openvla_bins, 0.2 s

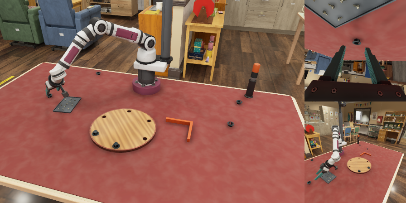R -535 -57 1287, -45 29 84, -74 41 -53, 48. Camera 724, 1 -84 -54

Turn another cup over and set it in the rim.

108 127 151 133 134 148 152
